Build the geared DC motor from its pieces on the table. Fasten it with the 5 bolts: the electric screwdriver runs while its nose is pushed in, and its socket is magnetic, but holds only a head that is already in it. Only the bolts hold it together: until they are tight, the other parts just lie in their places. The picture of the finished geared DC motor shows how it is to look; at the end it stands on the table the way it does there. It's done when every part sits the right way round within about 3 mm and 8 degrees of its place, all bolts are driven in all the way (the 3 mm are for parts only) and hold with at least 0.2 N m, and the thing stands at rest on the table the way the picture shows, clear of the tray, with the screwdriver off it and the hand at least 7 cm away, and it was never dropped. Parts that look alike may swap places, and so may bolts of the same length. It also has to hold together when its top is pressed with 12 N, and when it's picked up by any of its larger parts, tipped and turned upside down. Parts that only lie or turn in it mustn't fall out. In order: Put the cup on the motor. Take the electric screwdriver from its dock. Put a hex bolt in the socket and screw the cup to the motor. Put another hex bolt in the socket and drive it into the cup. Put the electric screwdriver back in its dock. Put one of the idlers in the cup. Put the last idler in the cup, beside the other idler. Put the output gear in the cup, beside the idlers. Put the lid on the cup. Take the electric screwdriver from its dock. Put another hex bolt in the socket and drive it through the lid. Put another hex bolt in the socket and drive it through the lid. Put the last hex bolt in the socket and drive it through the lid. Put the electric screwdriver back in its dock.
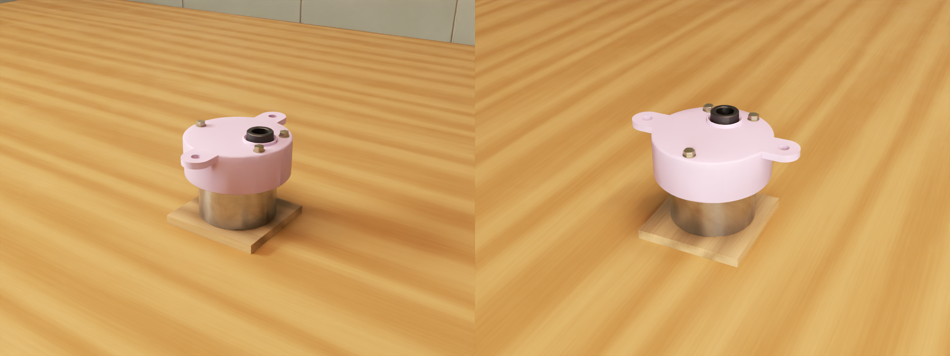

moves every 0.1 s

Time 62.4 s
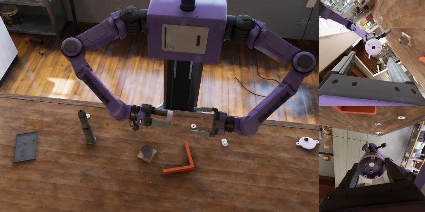C552 R511750431599512488507537593068e404713497 L533749428401500516489572431086e644710470

R486515493482494532500 L513500498
R486516493482492533500
R486514493482490534500
R485514493483489534500
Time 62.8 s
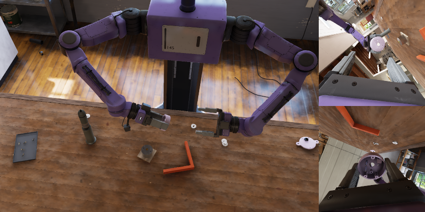C552 R507756429590543490483553583068e405702495 L536749428401500517489572431086e645710472

R484514493484487534500
R483514493485485534500
R483513493487483534500
R483513493488482534500
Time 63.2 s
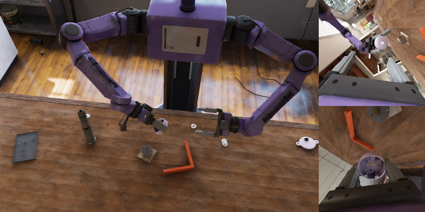C552 R501761427569572493451554568068e410688489 L536749428401500517489572431086e645710472

R483512493490481533500e530465478
R482512494492480533500
R482511494494478533500
R481510494495477532500
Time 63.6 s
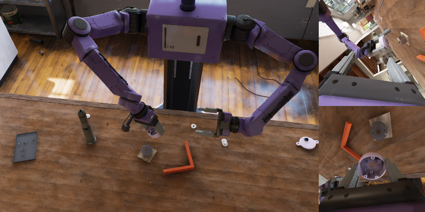C552 R495766425540591497421537549068e420678482 L536749428401500517489572431086e645709472

R482509494497477531500
R483508494499479528500
R486508495501482524500
R489509496501487518500
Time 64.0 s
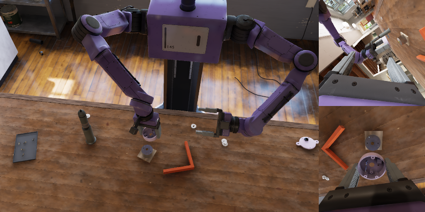C552 R489769423509600501404509527068e432672476 L536749428401500517489572431086e645709472

R494508498501492511500
R497507499500496506500
hold
R499502501
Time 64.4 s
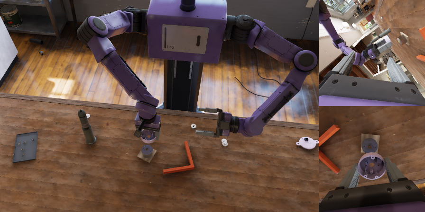C552 R487771422499600502402498520068e437671474 L536749428401500517489572431086e645709472

hold
hold
R500500500
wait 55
R500501498
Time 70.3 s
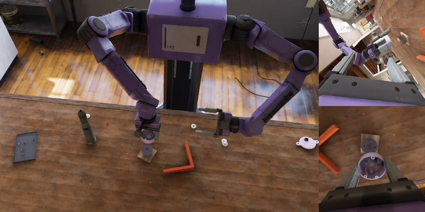C552 R487771423499600501402498520068e437671474 L536749428401500517489572431086e645709472

R499502495501500500500
R498505490
R497507486
R497510482501501500500
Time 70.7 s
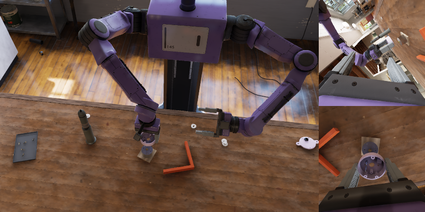C552 R486773419499600503402498520068e438673472 L536749428401500517489572431086e645709472

R496511480
R496512481
R497513485
R498512491500500500500
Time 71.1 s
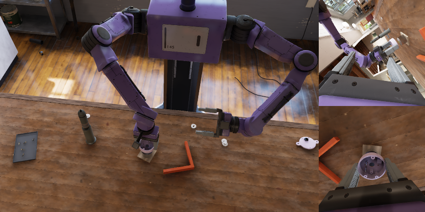C552 R485777414499600504402498521068e440678469 L536749428401500517489572431086e645709472

R499511496e499511496
R499510499
R500508500
R500506500
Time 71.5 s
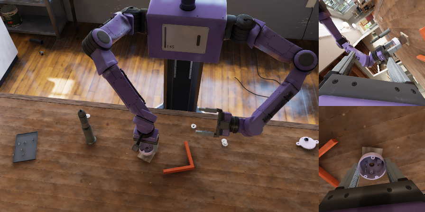C552 R485780413499600504402498521068e440681468 L536749428401500517489572431086e645709472

R500504499
R500503500
hold
R500502500
